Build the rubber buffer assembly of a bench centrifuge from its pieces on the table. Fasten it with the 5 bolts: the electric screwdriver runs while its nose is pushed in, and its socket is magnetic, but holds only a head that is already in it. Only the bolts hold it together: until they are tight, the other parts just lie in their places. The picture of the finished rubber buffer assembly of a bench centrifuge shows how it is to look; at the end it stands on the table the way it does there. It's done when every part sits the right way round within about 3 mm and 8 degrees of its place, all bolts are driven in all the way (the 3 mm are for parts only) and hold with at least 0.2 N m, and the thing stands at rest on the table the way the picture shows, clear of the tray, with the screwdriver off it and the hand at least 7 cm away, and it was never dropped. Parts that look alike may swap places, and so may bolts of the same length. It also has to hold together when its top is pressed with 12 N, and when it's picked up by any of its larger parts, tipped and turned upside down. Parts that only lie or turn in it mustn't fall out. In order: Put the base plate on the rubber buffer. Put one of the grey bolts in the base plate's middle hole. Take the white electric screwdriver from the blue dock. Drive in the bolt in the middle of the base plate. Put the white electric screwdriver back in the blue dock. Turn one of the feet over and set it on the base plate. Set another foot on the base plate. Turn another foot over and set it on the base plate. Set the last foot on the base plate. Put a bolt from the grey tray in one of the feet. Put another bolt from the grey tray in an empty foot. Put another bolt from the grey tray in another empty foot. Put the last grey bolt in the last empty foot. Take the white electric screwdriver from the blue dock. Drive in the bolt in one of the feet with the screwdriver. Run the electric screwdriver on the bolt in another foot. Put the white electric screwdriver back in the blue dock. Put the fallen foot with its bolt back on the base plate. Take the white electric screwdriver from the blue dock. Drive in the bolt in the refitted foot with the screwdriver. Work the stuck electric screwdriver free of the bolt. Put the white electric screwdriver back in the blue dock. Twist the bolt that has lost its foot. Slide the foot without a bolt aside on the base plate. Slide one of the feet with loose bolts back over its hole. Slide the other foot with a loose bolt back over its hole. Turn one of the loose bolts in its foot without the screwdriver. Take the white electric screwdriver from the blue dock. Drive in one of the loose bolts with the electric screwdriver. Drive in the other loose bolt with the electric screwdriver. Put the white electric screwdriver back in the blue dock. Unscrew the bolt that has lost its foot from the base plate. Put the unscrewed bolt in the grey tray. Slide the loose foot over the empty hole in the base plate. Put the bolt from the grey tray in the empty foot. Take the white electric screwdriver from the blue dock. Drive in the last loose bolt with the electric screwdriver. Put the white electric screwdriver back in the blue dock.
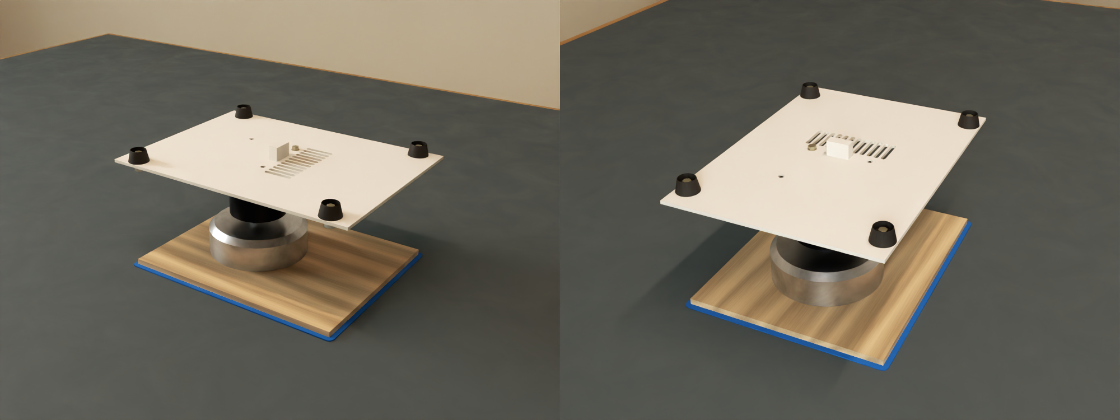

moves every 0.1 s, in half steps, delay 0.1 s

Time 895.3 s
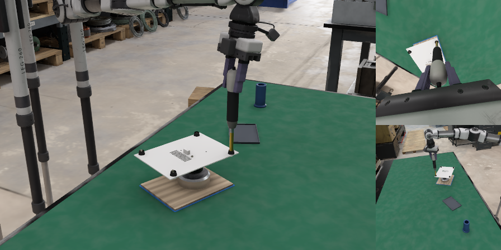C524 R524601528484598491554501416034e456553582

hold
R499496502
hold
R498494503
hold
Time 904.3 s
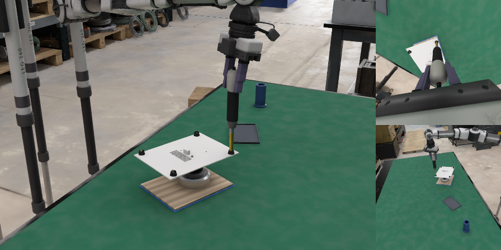C524 R524601528484598491554501416034e456553582

hold
hold
hold
hold
hold
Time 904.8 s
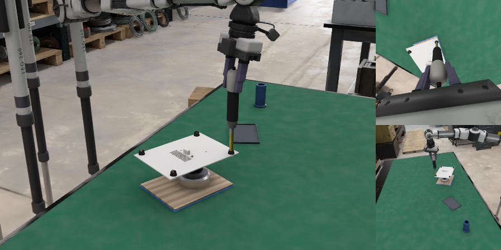C524 R524601528485598491554501416034e456553582

hold
hold
hold
hold
hold
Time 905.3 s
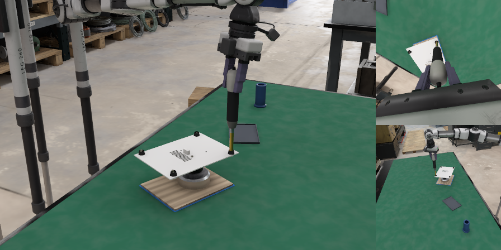C524 R524601528484598491554501416034e456553582

hold
hold
hold
hold
hold
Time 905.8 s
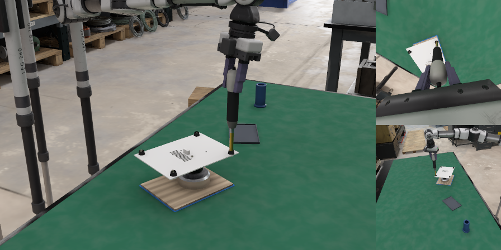C524 R524601528484598491554501416034e456553582

hold
hold
hold
hold
hold
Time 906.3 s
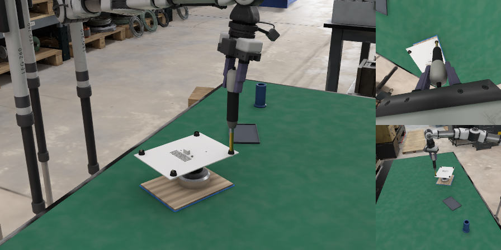C524 R524601528484598491554501416034e456553582

hold
hold
hold
hold
hold
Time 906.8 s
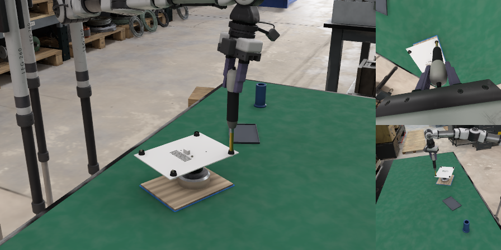C524 R524601528484598491554501416034e456553582

hold
hold
hold
hold
hold
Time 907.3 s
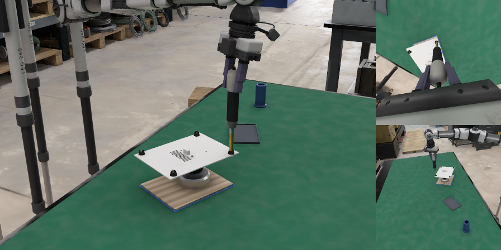C524 R524601528484598491554501416034e456553582

hold
hold
hold
hold
hold
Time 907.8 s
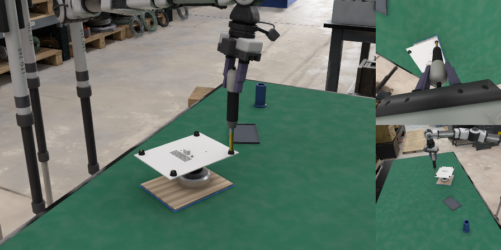C524 R524601528484598491554501416034e456553582

hold
hold
hold
hold
hold
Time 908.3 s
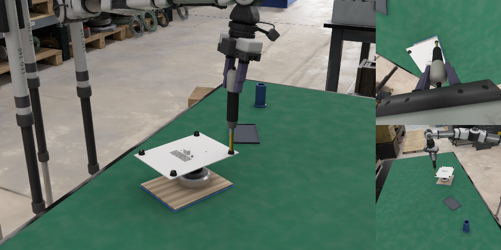C524 R524601528484598491554501416034e456553582

hold
hold
hold
hold
hold
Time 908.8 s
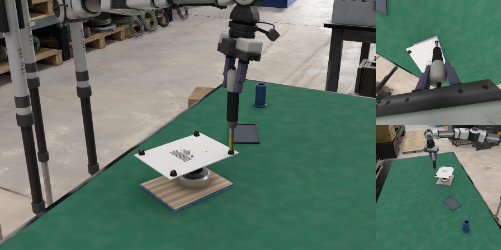C524 R524601528484598491554501416034e456553582

hold
hold
hold
hold
hold
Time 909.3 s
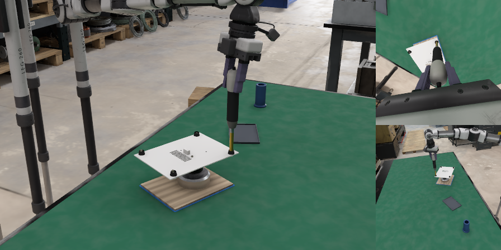C524 R524601528484598491554501416034e456553582

hold
R498494503
R498492503
hold
R498490503
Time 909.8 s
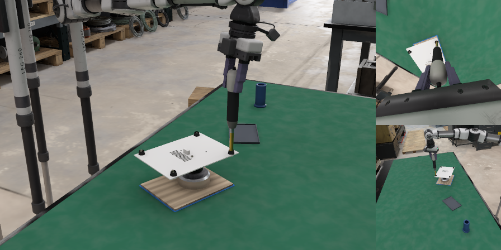C524 R524601528484598491554501416034e457553582

R499496502502500501500
hold
hold
hold
hold
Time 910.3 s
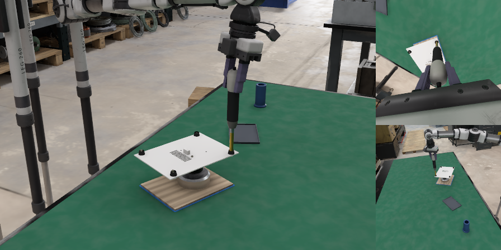C524 R524601528484598491554501416034e458554583

hold
hold
hold
hold
hold
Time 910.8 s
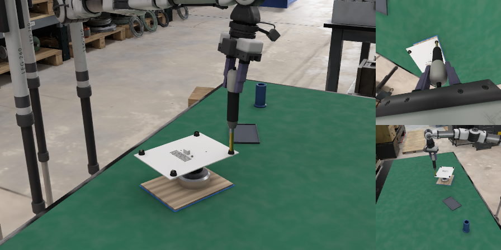C524 R524601528484598491554501416034e458554583

hold
hold
hold
hold
hold
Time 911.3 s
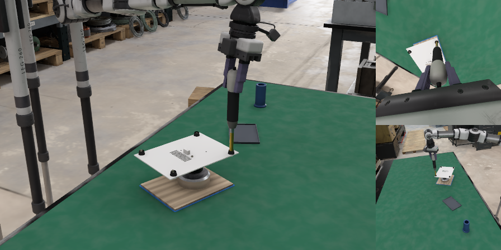C524 R524601528484598491554501416034e458554583

hold
hold
hold
hold
hold
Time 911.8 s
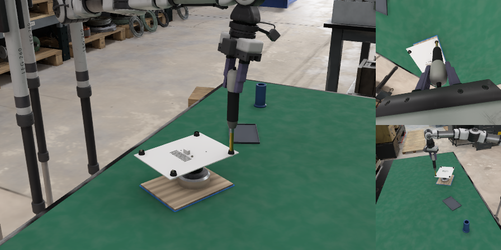C524 R524601528484598491554501416034e458554583

hold
hold
hold
hold
hold
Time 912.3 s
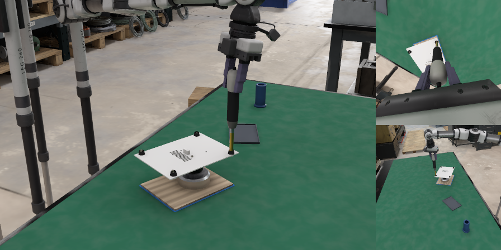C524 R524601528484598491554501416034e458554583

hold
hold
hold
hold
hold
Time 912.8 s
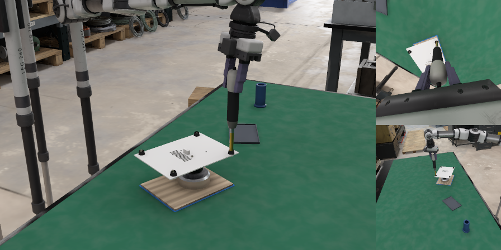C524 R524601528484598491554501416034e458554583

hold
hold
hold
hold
hold
